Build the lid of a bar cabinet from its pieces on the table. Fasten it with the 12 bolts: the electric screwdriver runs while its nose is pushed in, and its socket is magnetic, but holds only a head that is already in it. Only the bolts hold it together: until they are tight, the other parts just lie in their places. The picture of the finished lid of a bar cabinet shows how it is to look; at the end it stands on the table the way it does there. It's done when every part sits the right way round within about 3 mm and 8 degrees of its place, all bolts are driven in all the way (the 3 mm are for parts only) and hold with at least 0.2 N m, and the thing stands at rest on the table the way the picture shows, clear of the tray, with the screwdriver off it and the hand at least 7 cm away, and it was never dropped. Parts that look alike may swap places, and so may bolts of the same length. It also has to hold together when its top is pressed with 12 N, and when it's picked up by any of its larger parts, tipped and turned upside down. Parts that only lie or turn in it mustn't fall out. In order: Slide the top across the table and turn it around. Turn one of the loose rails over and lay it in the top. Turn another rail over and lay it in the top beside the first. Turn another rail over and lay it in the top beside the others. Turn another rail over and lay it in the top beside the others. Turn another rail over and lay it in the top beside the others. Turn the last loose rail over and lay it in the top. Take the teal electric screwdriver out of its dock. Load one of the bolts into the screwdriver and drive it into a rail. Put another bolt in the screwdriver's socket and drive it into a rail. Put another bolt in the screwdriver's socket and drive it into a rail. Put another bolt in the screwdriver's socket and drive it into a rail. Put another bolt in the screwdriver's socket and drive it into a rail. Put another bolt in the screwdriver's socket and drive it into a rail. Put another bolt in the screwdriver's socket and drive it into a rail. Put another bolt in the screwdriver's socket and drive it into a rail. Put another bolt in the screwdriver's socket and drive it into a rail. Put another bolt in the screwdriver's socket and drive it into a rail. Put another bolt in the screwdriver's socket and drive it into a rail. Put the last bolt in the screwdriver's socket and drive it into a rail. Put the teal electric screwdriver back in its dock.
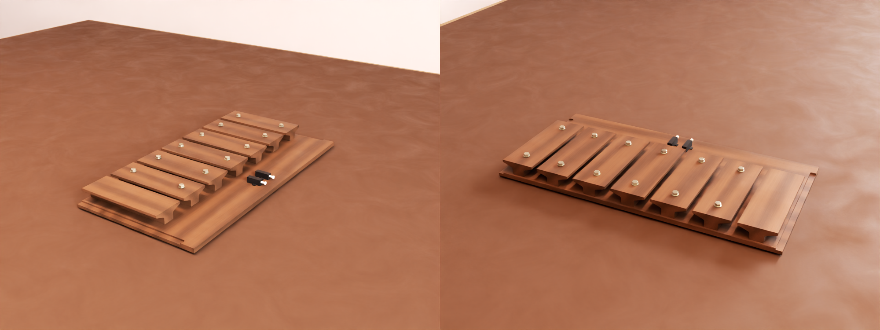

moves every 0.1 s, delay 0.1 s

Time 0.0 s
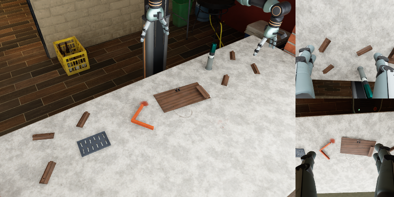C545 R508647511500600501585500553126t500425646i512574647m488574647e459529533 L668681531500600500415500447126t500575645i512426647m488426647e626619599

R499499502 L500499502
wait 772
L499498502
L499495502
L499491502
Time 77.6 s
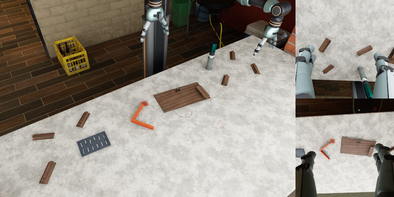C545 R508647511500600501585500553126t500425646i512574647m488574647e459529533 L668681531500600500415500447126t500575645i512426647m488426647e626620599

L499481504498500499500
L498473507496501499500
L498473512493502497500
L497479517490502496500
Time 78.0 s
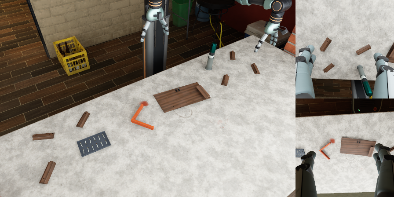C545 R508647511500600501585500553126t500425646i512574647m488574647e459529533 L667673532502600496415499448126t500575645i512426647m488426647e624626603

L496483520488503495500
L497483521487503494500
L497483523484504492500
R500499501 L497482527481504491500
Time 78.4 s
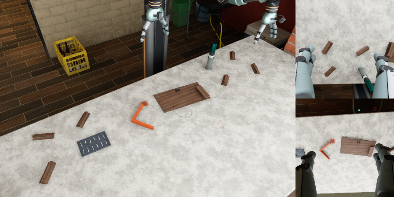C545 R508647511500600501585500553126t500425646i512574647m488574647e459529533 L666666538508598481413498451126t500575645i512426647m488426647e621635613

L497481531479505490500
L498478535477505488500
L497478537477505488500
L497481533481504490500
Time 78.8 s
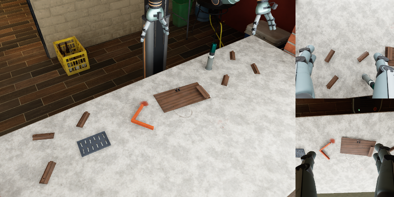C545 R508647511500600501585500553126t500425646i512574647m488574647e459529533 L665657551522583449409498458126t500575645i512426647m488426647e621648647

L497486525487503493500
L498490516492502495500
L499494509496501498500
hold
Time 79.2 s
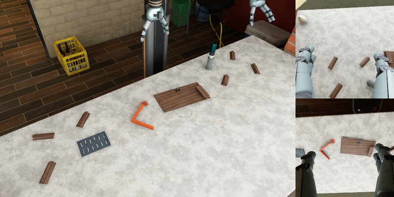C545 R509647511500600501585500553126t500425646i512574647m488574647e460529533 L664652560527571435407500462126t500575645i512426647m488426647e627645666

hold
hold
hold
hold
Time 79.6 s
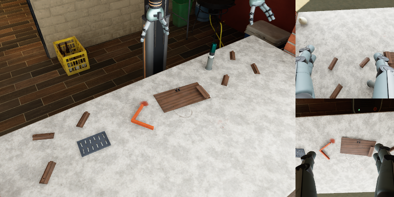C545 R509647511500600501585500553126t500425646i512574647m488574647e460529533 L664651560527571435407500462126t500575645i512426647m488426647e627645667

hold
hold
R501499501500500499500
R502500502501500498500
R504500503501499496500
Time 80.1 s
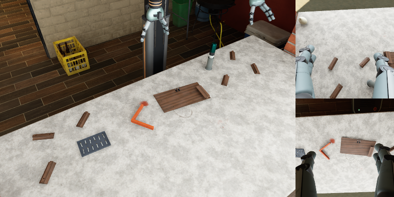C545 R509647511501600501585499553126t500425646i512574647m488574647e459529533 L664651561527571435407500462126t500575645i512426647m488426647e627645667

R506500504501499495500
R508499504502499493500
R510499504502499492500
R511499504502499491500
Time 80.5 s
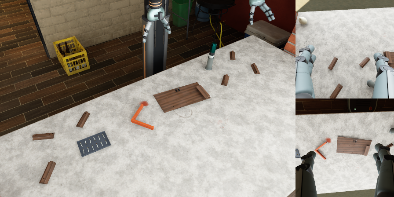C545 R512647512507600503584492554126t500425646i512574647m488574647e457531533 L664651561527571435407500462126t500575645i512426647m488426647e627645667

R513498505502499489500
R515497504502499487500
R517496504502499486500
R518495503502499485500
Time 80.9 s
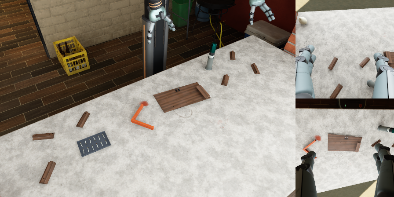C545 R518647513522597506581478555126t500425646i512574647m488574647e450536533 L664651561527571435407500462126t500575645i512426647m488426647e627645667

R520493502501499484500
R521491500500499482500
R522490499499500482500
R522488498498501480500
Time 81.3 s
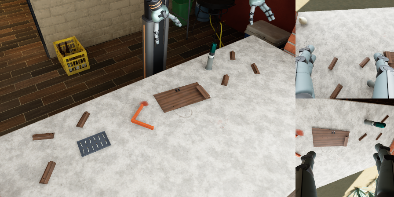C545 R527644514543590508573460555126t500425646i512574647m488574647e443543535 L664651561527571435407500462126t500575645i512426647m488426647e627645667

R521486496497501480500
R521483494497502479500
R520481491496503479500
R519480488494504478500
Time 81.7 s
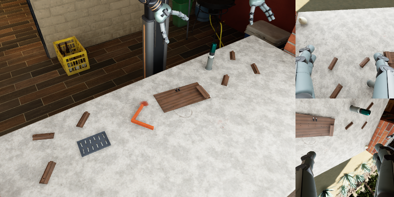C545 R538637511570571504558441556126t500425646i512574647m488574647e433557538 L664651561527571435407500462126t500575645i512426647m488426647e627645667

R516479486493506479500
R514477483493508479500e483541512
R510477482492509479500e487540513
R507478479492510480500
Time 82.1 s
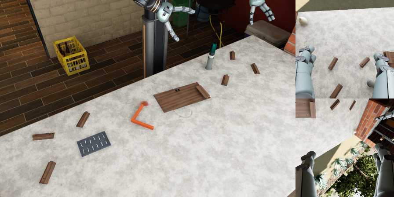C545 R545628504588547491544431558126t500425646i512574647m488574647e426573542 L664651561527571435407500462126t500575645i512426647m488426647e627645667

R504480478492512482500e492545515
R501481477492514482500
R498483477492515484500e498547517
R495487476494516486500
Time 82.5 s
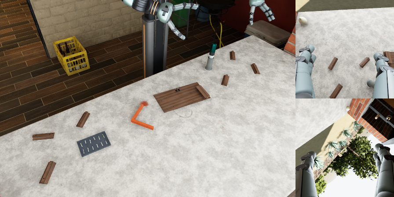C545 R546619493593521471535427559126t500425646i512574647m488574647e424592549 L664651560527571435407500462126t500575645i512426647m488426647e627645667

R492492476495517488500
R491495477496518489500e509548520
R490499480498518491500
R489505481500518492500
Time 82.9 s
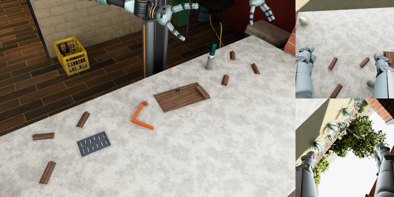C545 R543616482585504448537425555126t500425646i512574647m488574647e427611557 L664651560527571435407500462126t500575645i512426647m488426647e627645667

R490509484501516495500
R493514487503515496500
R496518490505514497500
R499521494507512499500
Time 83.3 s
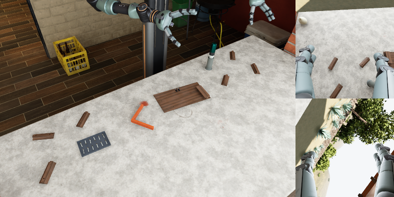C545 R539621475571500430542420543126t500425646i512574647m488574647e436629566 L664651561527571435407500462126t500575645i512426647m488426647e627645667

R503523499509510500500
R508524503509507500500
R514525507510505501500
R518524510510502501500
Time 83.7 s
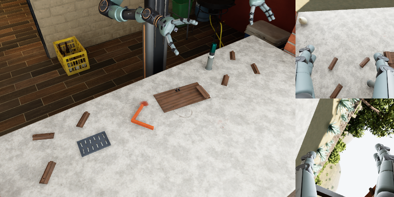C545 R541630473562507422546416529126t500425646i512574647m488574647e446640572 L664651561527571435407500462126t500575645i512426647m488426647e627645666

R523524512511500502500
R527524513511497503500
R530524513510495505500
R533527511510494508500
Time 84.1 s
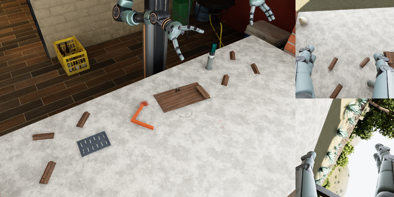C545 R552643478562522425549414515126t500425646i512574647m488574647e469652582 L664651561527571435407500462126t500575645i512426647m488426647e627645666

R534531508511492513500
R533535505511490518500
R528537502510489521500
R522535500509489523500
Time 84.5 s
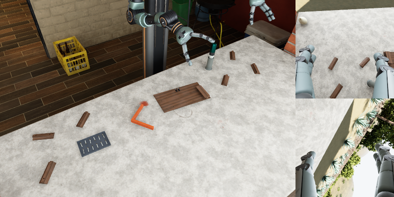C545 R566657481563546437564424509126t500425646i512574647m488574647e489654581 L664651561527571435408500462126t500575645i512426647m488426647e627645666

R514531499509489523500
R509527500510490522500
R505523501510490522500
R503519503509490521500
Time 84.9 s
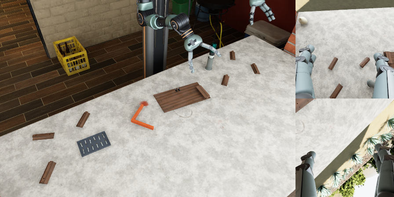C545 R572671481552572454584447512126t500425646i512574647m488574647e502652572 L664652561527571435407500462126t500575645i512426647m488426647e627645667

R502515504509490520500
R500511505509491518500
R499506506509491517500
R498503507509492516500
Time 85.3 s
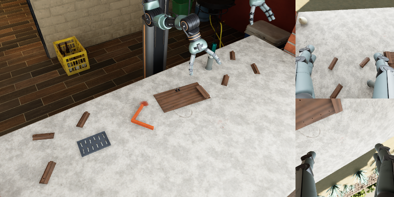C545 R573678483535589470593470519126t500425646i512574647m488574647e512647565 L664652561527571435407500462126t500575645i512426647m488426647e627645667

R497500508509492515500
R497498508508492513500
R497497508508493512500
R497495508507494510500
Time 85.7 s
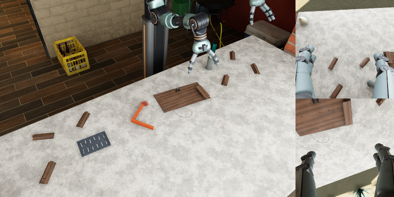C545 R572678486521596483595484527126t500425646i512574647m488574647e518643561 L664652561527571435407500462126t500575645i512426647m488426647e627645667

R497494508507494509500
R497494507506495508500
R498494506505496507500
R498494505504496506500
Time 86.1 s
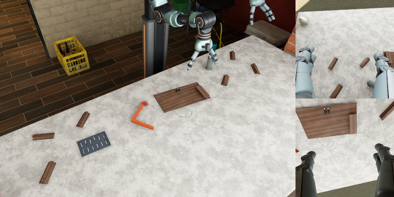C545 R571677489508599494594494534126t500425646i512574647m488574647e523639557 L664652561527571435407500462126t500575645i512426647m488426647e627645667

R498494504503497505500
R498495504503498503500
R498497503502499502500
hold
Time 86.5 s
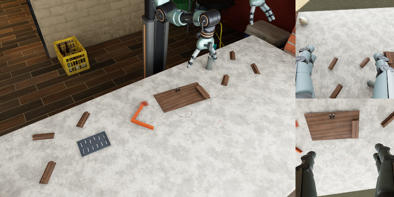C545 R570675491501600500593499538126t500425646i512574647m488574647e525636555 L664652561527571435407500462126t500575645i512426647m488426647e627645667

hold
hold
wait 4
B500507500
B499521500
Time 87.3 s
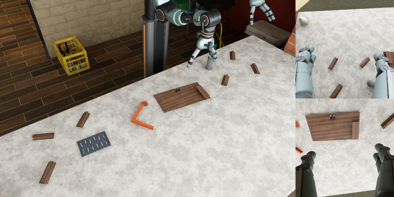C545 R570675491500600500593500538126t500425646i512574647m488574647e526636555 L664651561527571435407500462126t500575645i512426647m488426647e627645667

B499536500
B499541500
B499534500
B500518500
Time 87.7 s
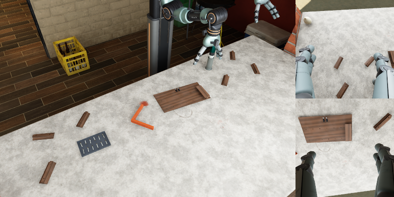C545 R584674501500600500593500538126t500425646i512574647m488574647e538636564 L678652570526571435408499462126t500575645i512426647m488426647e640645676

hold
hold
hold
hold
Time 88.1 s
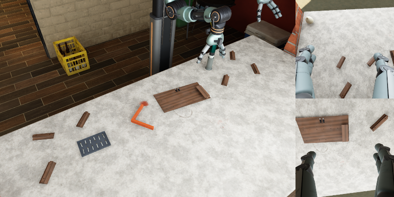C545 R581675499501600501593499538126t500425646i512574647m488574647e538636563 L676651568527571435407500462126t500575645i512426647m488426647e640646675

hold
hold
hold
R497499499
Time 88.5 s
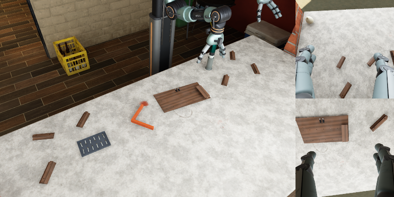C545 R584674501500600500593500538126t500425646i512574647m488574647e539636564 L679652570526571435407499462126t500575645i512426647m488426647e641645676

hold
hold
hold
R501500503 L501501502
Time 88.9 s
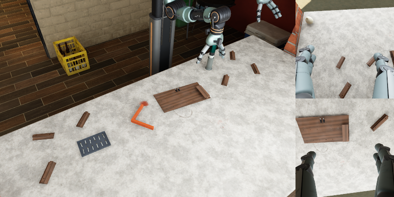C545 R583675500500600500593499538126t500425646i512574647m488574647e539636564 L678651569527571435407500462126t500575645i512426647m488426647e641645676

R501505502e501505499 L501505502e500506499
R499511501e501511499 L499511501e500512499
R498516500e501517498 L498516501e500518498
R498520500e501521499 L498520500e500523498
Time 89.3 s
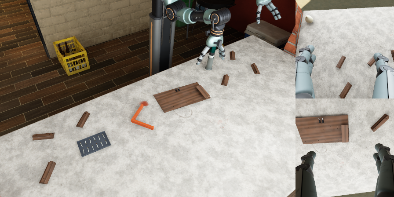C545 R584679501500600500593500538126t500425646i512574647m488574647e539640564 L678656570527571435407500462126t500575645i512426647m488426647e641649676

R499526500e501526499 L499525500e500528498
R499530501e501531499 L499530501e500532498
R499532501e501535498 L499532501e501536498
R499534501e501539498 L499534501e503541497
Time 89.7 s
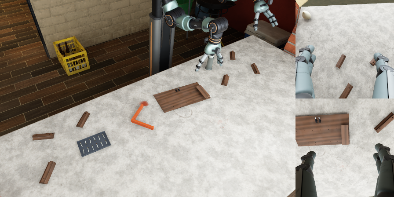C545 R584690500500600500593500538126t500425646i512574647m488574647e539648564 L678667570527571435407500462126t500575645i512426647m488426647e640657676

R499536500e502544497 L498536501e505545497
R499538500e503549496 L498537501e508550497
R499536500e504553495 L499536501e511554496
R499535500e505557494 L499535501e514557495
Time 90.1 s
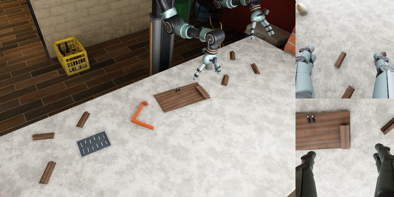C545 R583707501501600500593499538126t500425646i512574647m488574647e538662565 L678684569526571435407500462126t500575645i512426647m488426647e637671677

R500532500e506558493 L499533501e517559495
R500529500e507559492 L498530501e519559495
R500523500e508557492 L498524502e521557495
R500519500e508554491 L498519502e522554495
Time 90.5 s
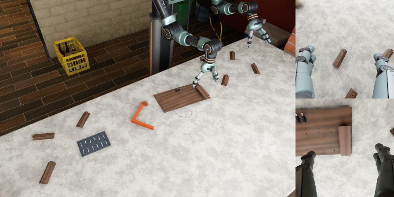C545 R583720501501600499593499538126t500425646i512574647m488574647e537673566 L678696569526572435407500462126t500575645i512426647m488426647e635682677

R500514500e508549491 L499515502e522549495
R500508499e508541491 L499509501e521542494
Re507532492 Le519532494
Re506523493 Le516524495
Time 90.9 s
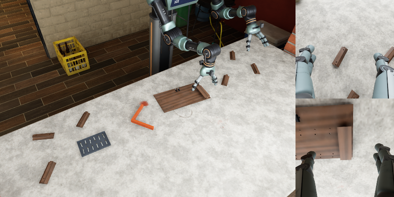C545 R583724500501600500593499538126t500425646i512574647m488574647e538681565 L678701569526571435407500462126t500575645i512426647m488426647e638691676

Re504516495 Le512516496
R499499501
hold
hold
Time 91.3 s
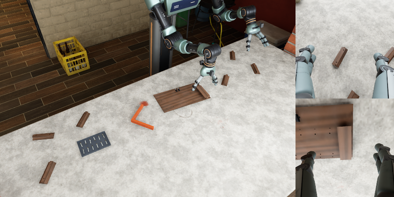C545 R584723500500600500593500538126t500425646i512574647m488574647e539686564 L678701569527571435407500462126t500575645i512426647m488426647e641695676

hold
hold
hold
hold
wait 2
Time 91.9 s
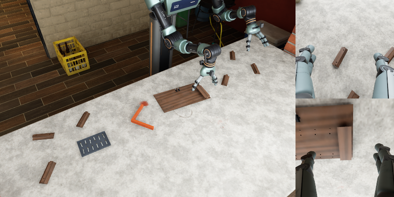C545 R583724501500600500593500538126t500425646i512574647m488574647e539686564 L678701570527571435407500462126t500575645i512426647m488426647e641695676

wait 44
Rt500505500i500495500m500495500
R499501501
R500504501t500509500i500491500m500491500
R500508502t500511500i500489500m500489500
R499512502t500510500i500489500m500489500
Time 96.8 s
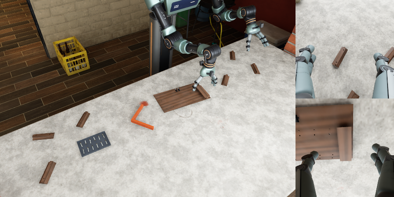C545 R584726501500600500593500538113t500434646i512564647m488564647e539686564 L678701570527571435407500462126t500575645i512426647m488426647e641695676

R499517502t500508500i500489500m500489500
R500519501t500505500i500489500m500489500
R500517501t500505500i500489500m500489500
R500514501t500506500i500489500m500489500
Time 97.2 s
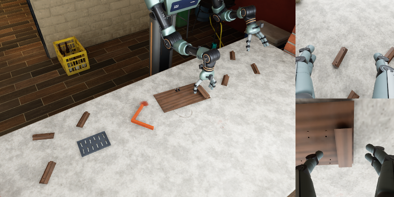C545 R584732501500600500593500538093t500442646i512552647m488552647e539687565 L678701570527571435407500462126t500575645i512426647m488426647e641695676

R499509501t500507500i500489500m500489500
R499505500t500508500i500489500m500489500
Rt500509500i500490500m500490500
Rt500509500i500495500m500495500
